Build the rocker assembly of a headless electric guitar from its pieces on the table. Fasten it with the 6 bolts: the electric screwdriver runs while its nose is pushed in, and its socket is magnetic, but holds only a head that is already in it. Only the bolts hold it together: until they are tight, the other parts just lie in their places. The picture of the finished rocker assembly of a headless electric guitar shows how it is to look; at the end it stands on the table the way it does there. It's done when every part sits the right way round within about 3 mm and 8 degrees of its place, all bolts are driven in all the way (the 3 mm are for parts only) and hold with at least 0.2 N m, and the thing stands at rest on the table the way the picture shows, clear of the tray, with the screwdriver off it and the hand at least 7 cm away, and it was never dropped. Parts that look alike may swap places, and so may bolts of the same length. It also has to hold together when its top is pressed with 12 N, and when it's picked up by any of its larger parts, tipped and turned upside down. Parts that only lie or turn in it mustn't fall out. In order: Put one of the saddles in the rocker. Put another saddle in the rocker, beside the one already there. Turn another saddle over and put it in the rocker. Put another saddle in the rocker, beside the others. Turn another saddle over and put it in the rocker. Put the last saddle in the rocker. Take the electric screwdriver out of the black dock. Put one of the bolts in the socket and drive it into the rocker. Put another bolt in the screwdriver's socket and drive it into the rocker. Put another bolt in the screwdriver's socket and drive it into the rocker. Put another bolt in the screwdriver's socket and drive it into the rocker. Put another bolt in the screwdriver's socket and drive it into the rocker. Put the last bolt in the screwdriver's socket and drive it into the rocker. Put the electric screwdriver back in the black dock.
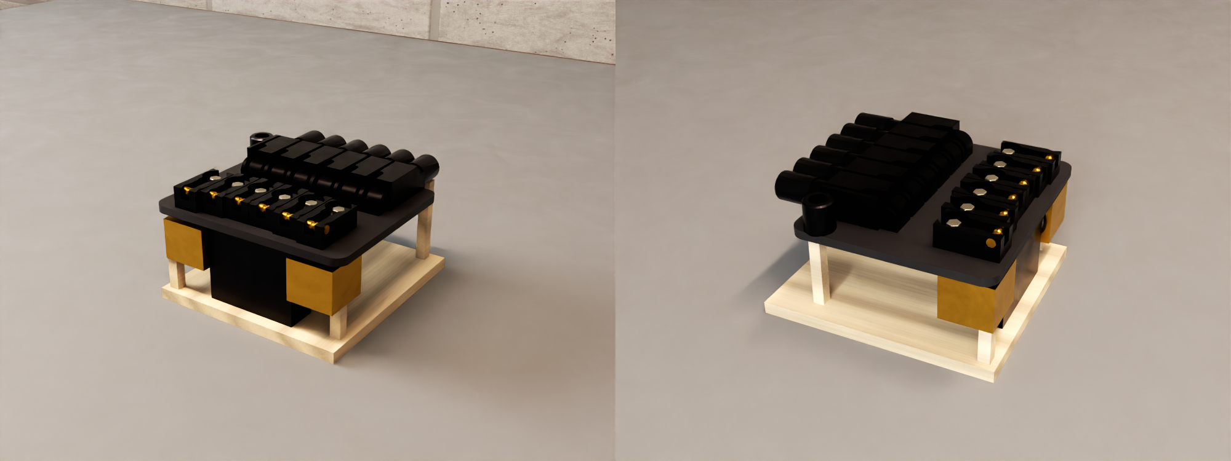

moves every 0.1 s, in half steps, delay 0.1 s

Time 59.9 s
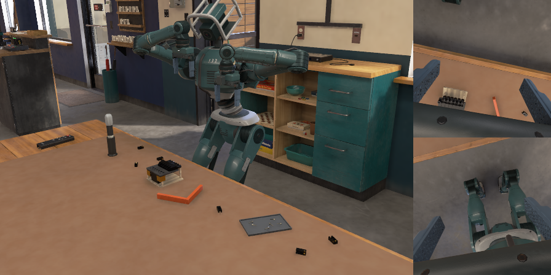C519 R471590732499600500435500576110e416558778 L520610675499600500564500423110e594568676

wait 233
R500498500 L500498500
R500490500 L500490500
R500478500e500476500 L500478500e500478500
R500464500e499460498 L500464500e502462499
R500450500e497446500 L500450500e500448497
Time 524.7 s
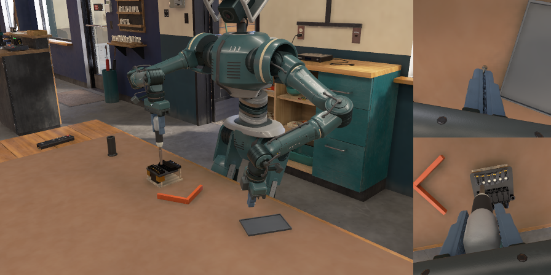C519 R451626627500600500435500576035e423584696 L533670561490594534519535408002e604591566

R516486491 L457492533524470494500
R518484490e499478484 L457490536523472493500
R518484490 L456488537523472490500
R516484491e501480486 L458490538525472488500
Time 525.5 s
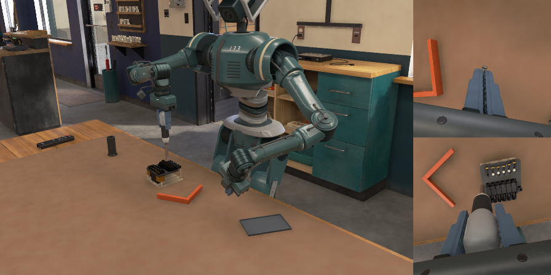C519 R457620623500600500435500576035e424579689 L515666576483579559558557442002e593604568

R518486490e502476485 L457488536526476484500
R516486491 L457488536526478484500
R516484491 L457490536526478484500
R516484491 L459492535525478483500
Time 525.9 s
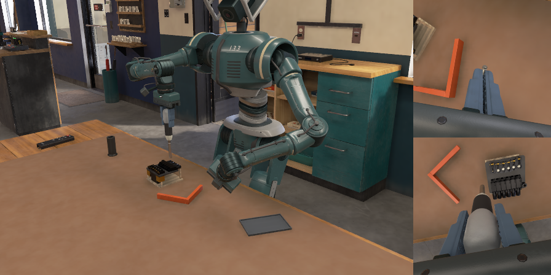C519 R461617621500600500435500576035e424574686 L505663584480568570573558464002e586609569

R518482490 L459490532526480482500
R518484490 L457488533528480480500
R518484490 L457488536528482480500
R518484490e505482482 L458488538528482480500
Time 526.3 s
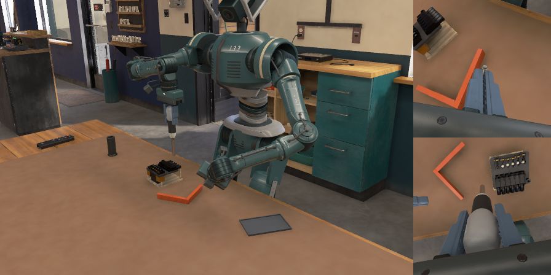C519 R464614619500600500435500576035e426573682 L496660591478556580585551487002e578614571

R519484488499500501500 L459486535528484480500e467520508
R516486488e505476485 L457488533527484479500
R515486489e505474488 L457488533527486479500
R510492493 L459490535528488477500
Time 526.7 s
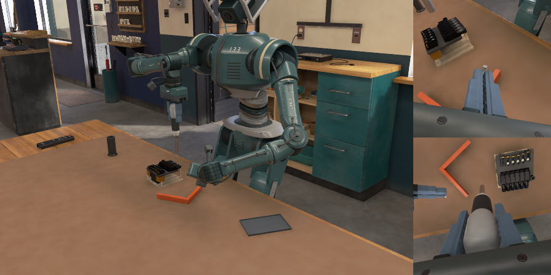C519 R468611616499600500435500576035e427569679 L487658598476543587592538507002e571618573

R507494493 L459486532528488477500
R504502496 L460488533528488477500
R503504497 L460486533528490477500
R503506500 L460486533527492476500
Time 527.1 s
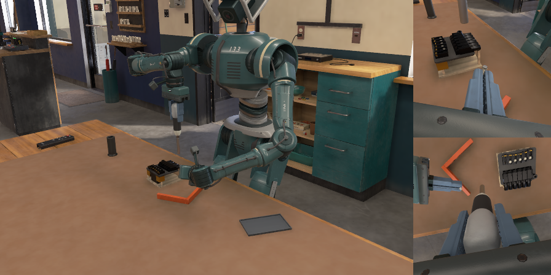C519 R470611615499600500435500576035e428567677 L478655605474528593596519521002e562621577

R501506501 L462488532524494479500
R499506501 L469492534516496485500
R497506500 L480496534510498491500
R500504500 L490498528
